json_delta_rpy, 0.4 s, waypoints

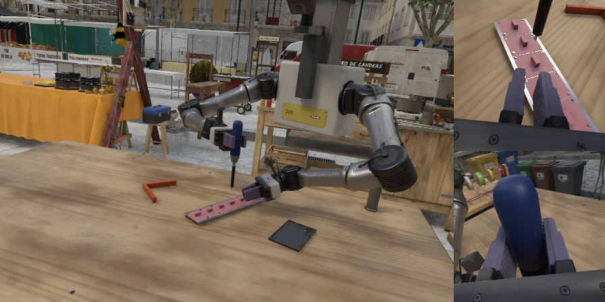R 514 38 251, 27 96 2, 96 -27 0, 32. L 464 59 66, 83 -46 -32, -49 -87 0, 14. Base. Camera 1240 689 501, -69 -66 -28, -71 70 9

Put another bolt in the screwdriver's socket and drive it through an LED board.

{"right": {"position": {"x": -1.0, "y": 2.0, "z": -54.4}, "grip": 0.00}, "left": {"position": {"x": -6.1, "y": 7.2, "z": -13.8}, "rotation": {"roll": 2.5, "pitch": 5.0, "yaw": -1.4}}, "base": {"forward": 0.0, "left": 0.1, "turn_left": 0.0}}
